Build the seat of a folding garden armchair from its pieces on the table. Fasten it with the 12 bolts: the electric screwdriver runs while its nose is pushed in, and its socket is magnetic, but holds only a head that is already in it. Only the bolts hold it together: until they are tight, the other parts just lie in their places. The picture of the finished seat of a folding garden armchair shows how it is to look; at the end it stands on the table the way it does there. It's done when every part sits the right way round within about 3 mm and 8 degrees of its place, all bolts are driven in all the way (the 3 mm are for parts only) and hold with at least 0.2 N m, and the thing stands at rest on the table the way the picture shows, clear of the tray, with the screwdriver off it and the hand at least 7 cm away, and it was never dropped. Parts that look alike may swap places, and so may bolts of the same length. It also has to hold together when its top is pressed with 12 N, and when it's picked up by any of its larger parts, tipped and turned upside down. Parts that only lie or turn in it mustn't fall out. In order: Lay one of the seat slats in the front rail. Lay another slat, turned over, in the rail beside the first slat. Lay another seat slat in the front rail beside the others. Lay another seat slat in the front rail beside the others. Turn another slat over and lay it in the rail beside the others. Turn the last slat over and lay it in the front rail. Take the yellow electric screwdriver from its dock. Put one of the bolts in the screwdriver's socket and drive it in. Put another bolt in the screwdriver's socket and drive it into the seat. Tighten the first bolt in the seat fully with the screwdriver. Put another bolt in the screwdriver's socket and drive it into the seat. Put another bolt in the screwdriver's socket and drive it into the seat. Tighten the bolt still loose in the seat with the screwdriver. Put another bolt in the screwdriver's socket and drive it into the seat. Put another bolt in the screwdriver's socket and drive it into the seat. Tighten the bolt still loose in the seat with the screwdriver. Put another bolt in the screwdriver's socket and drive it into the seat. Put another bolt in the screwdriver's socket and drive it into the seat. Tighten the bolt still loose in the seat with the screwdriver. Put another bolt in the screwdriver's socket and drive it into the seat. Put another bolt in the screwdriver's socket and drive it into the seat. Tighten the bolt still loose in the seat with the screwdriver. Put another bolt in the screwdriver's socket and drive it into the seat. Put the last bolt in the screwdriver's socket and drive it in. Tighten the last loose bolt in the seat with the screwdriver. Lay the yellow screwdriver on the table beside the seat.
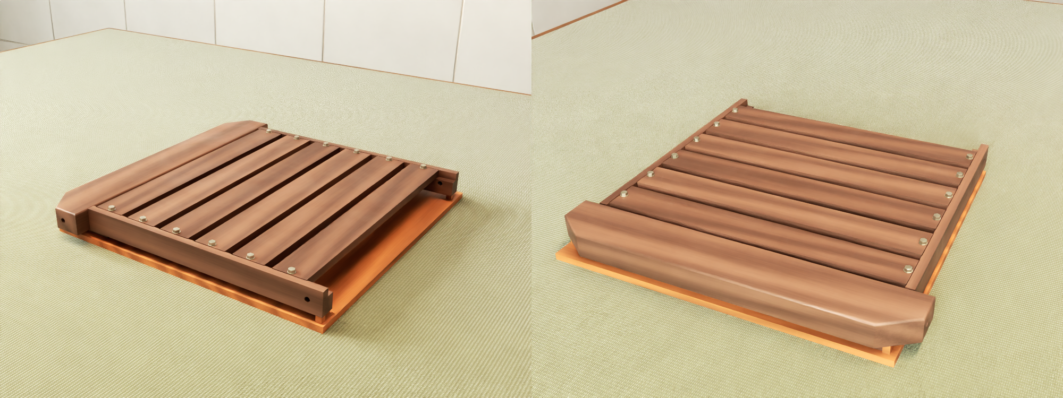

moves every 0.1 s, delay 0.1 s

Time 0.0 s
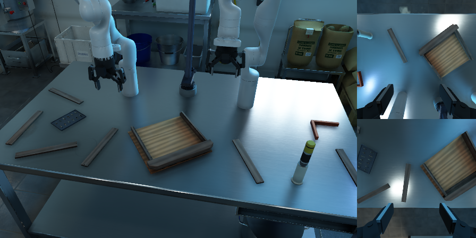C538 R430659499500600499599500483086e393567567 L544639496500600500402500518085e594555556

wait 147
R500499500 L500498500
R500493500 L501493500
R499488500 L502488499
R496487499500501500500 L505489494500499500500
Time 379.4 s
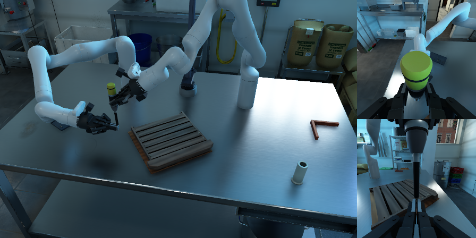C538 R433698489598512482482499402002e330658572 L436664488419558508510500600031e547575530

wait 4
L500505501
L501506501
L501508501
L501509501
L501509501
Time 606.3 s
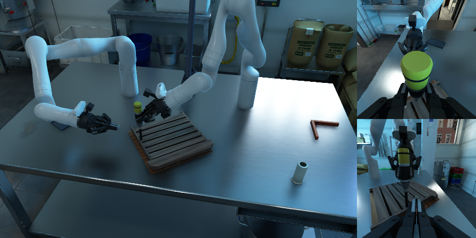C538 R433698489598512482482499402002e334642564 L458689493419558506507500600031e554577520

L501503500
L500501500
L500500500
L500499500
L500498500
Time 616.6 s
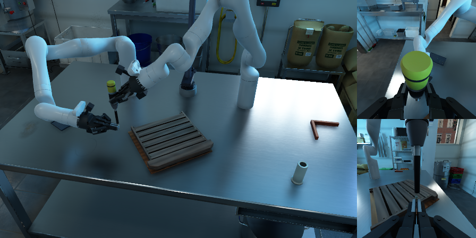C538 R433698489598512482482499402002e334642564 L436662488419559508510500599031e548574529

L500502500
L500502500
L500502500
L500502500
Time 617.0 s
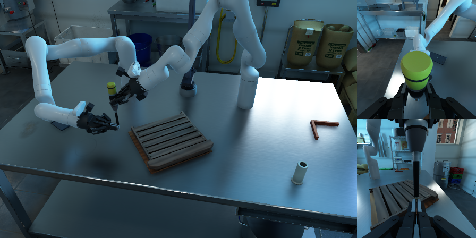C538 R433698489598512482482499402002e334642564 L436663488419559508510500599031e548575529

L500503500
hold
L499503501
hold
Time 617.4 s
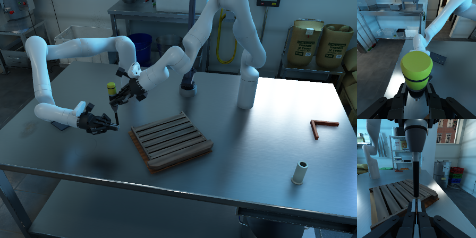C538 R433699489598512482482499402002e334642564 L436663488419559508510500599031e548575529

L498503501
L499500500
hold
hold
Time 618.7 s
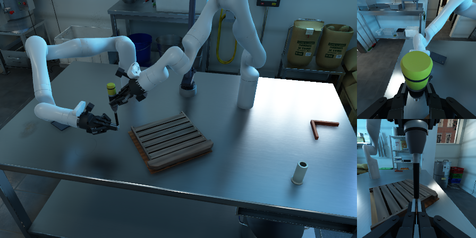C538 R433699489598513482482499402002e334642564 L436664489419559508510501599031e548575529

L501509500
L501509500
hold
hold
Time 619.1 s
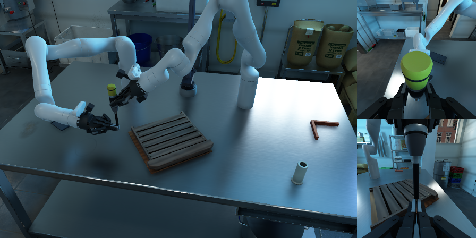C538 R433699489597513482482499402002e334642564 L436665489419558508510501599031e548575528

hold
L500504500
L500500500
L500499500
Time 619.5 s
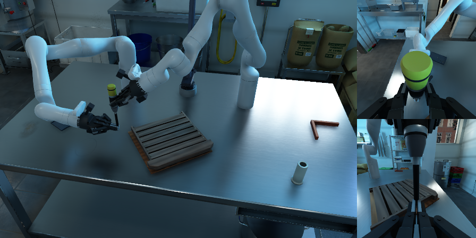C538 R433699489598513482482499402002e334642564 L435665489419558508510500599031e548575528

L500499500
L501500499
hold
hold
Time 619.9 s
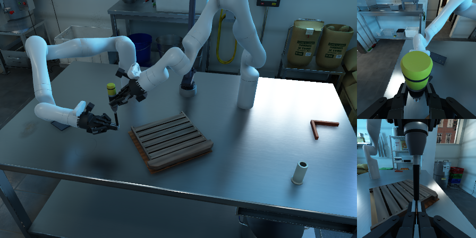C538 R433698489598512482482499402002e334642564 L435664489419558508510501599031e548575528

hold
hold
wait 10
R499499500500499500505
hold
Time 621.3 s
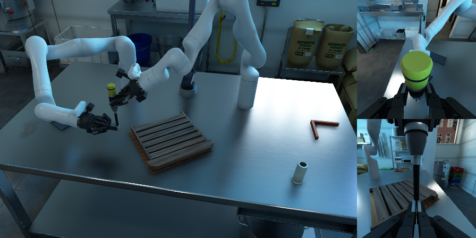C538 R433698489598512482482499402002e334642563 L435664488419558508510500599031e548575528

hold
hold
hold
L498498502500500500500
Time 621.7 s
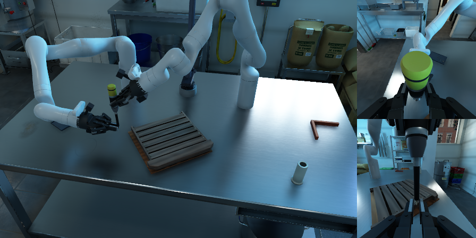C538 R433698489598512483483499402011e335642563 L436665488420559508510500599031e547576528

R501501500
hold
L500496500
L500495500
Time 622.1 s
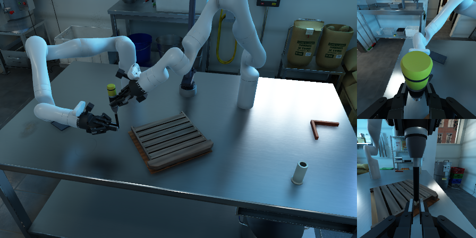C538 R433698489598512483483499402011e335642563 L436665489420559508510500599031e547575528

L500492499
L500490499
R498500501 L501488499
R496500501 L501487500
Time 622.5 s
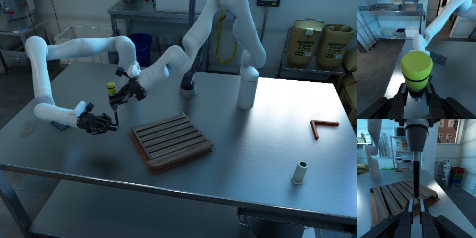C538 R433698489598512483483499402011e335642563 L436662488419559508510500599031e548574530

R491498501 L501486501
R488496501 L502484502
R484493503502501501500 L509486505500502500500
R482492505505501501500 L520492511500504500500
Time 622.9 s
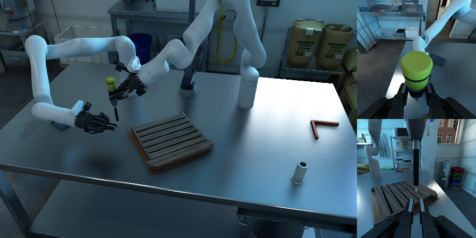C538 R429697489598512482482499402011e334640565 L437656489419559508510500599031e550572532

R479491506509501503500 L531501516500506500500
R477495507513502505500 L538504521500508501500
R478496508516503505500 L541506525501509500500
R481499509517503505500 L542509525501510500500
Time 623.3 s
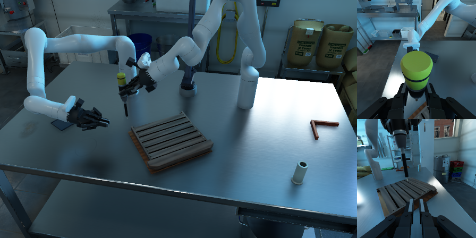C538 R420694492596520482479513403011e335629569 L450656496420558515520501598031e560567534

R483499510517503506503 L543511526501511500500e515494502
R484500511517504506503 L544511526500512500500
R486501512517505506497 L544510526500512500500
R487502512517505506500 L544511524501512499500
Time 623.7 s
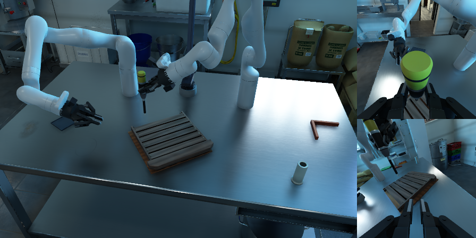C538 R413694497593532483472535411014e339616571 L468660507424558527535501594031e567564535

R487502511516506506500 L545512524501512499500
R487503511516506506500 L545513525501512499500
R487503511516507506500 L545513526501511500500
R488504512516507506500 L543513525501511500500
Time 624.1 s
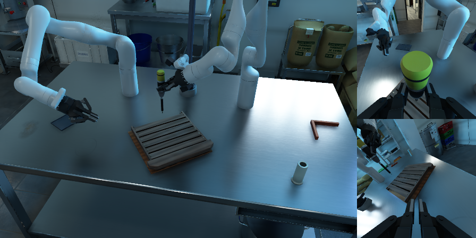C538 R407695501588544484460552424008e345605572 L487665517429559540549500587031e572563535

R489505512516507506500 L541514524501511499500
R490504512515508507500 L541516523501511499500
R490503512515509507500 L537519520501509499500
R488503511515509507500 L528523515501507500500
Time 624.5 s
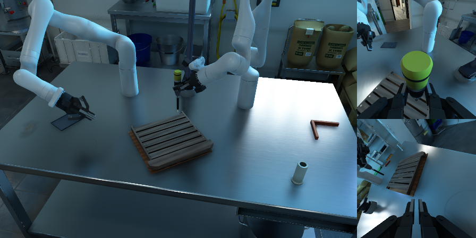C538 R402697506582555485447563443008e351596573 L504671527436558550561500579031e576564533

R489504511515509506500 L518524509500505499500
R488503511514510507500 L509522504500503499500
R489504512514510507500 L503516502
R490504512513510507500 L501510501
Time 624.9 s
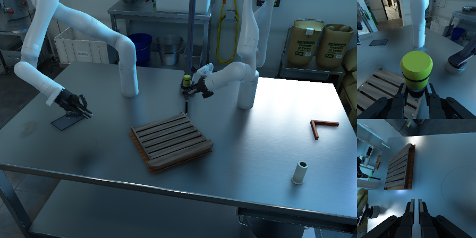C538 R397699511574566487434567466008e359588572 L510681531439559553566500575031e575567526

R490505512513511507500 L501505500
R488504511513512507500
R488503510512512507500
R488503511512512507500 L500500500
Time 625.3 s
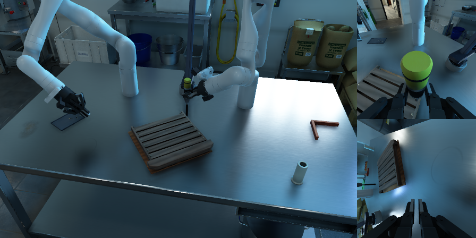C538 R392701516565575488424565491008e366581572 L510683531439559553566500575031e574568525

R488503511511512507500
R489503511511513507500
R488503512511513508500
R489503511511513508500
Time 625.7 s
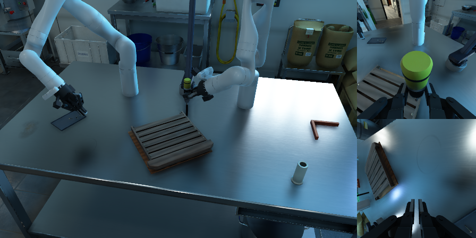C538 R387702521555583490419556516008e373576572 L510683531439559553566500575031e574568525

R489503511510514508500
R489503510509514507500
R488504510509514507500
R488504510509514508500
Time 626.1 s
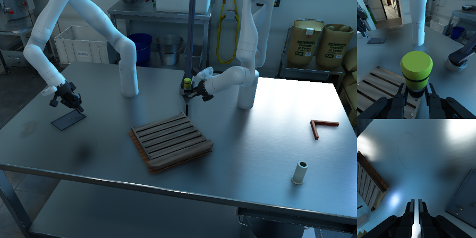C538 R382704525545589492419544540008e380572571 L510683531439559553566500575031e574568525

R488505512508515508500
R488505512507515508500
R488505513507515508500
R487504512507515509500
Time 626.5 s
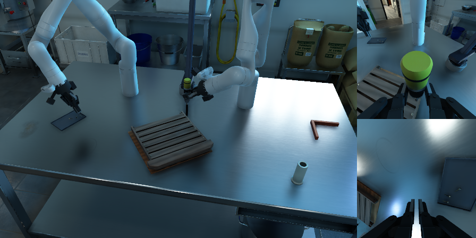C538 R377706530533594494427530561008e387569571 L510683531439559553566500575031e574568525

R487504513506515509500
R487505514506515509500
R487506514505516509500
R488507514505516508500
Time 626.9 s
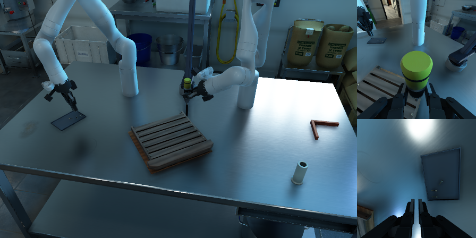C538 R371708536520598496440515578008e393566570 L510683531439559553566500575031e574568525

R487508514504516508500
R486510513504516509500
R488512510503515509500
R492514506502512508500
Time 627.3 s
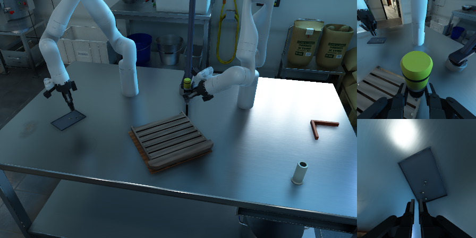C538 R366712541508600498459505591008e397566567 L510683531439559553566500575031e574568525

R496515503502509505500
R498515502501505503500
R499513501
R500509501
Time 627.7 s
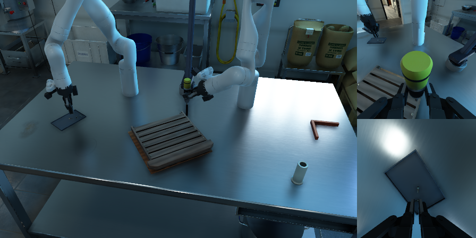C538 R364718543501600500470501595008e396569562 L510683531439559553566500575031e574568525

R501505501
R500502500
hold
hold
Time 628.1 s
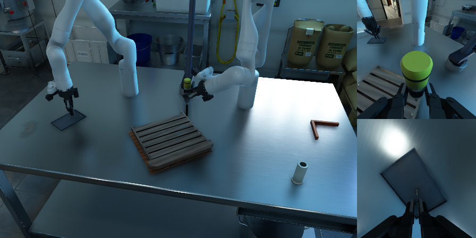C538 R364720543501600500469501595008e395569562 L510683531439559553566500575031e574568525

hold
hold
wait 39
R500501500
R499504500 L501501500
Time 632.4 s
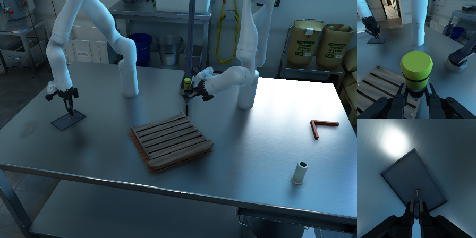C538 R364720543501600499469501595008e395569562 L510683531439559553566500575031e574568525

R498507500 L501502500
R497508500 L501503500
R498508500501501500500 L500504500
R498508500 L500504500
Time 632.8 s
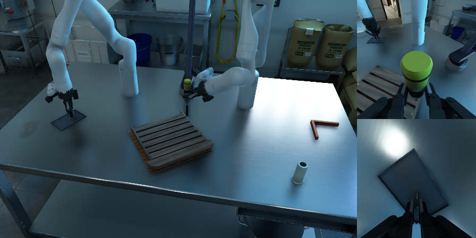C538 R363723543501600500470500595008e392572559 L511684531439559553566500575031e574569524

R498506500 L500503500
R499505500 L501502499
R500504500 L500502500
R500504501 L500501501
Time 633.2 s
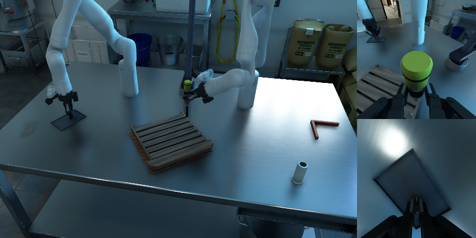C538 R362726543501600501470500595008e391573558 L511686531439559553566500575031e574569523

R500503501 L499501501
R500502501
R499503501 L500500498
L501499498
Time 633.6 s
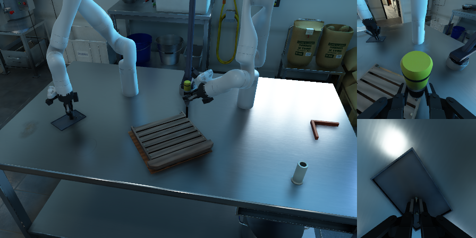C538 R362726543501600500470500595008e390573558 L510686531440559554566500575031e574570522

L502500498
L502500500
R499503500500500500495 L501500502
L500500504
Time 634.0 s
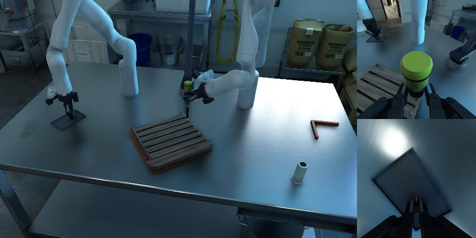C538 R362726543501600500470500595008e390573558 L511686531439559553566500575031e574570522

L499499503
L498499501
L498500498
L499500497
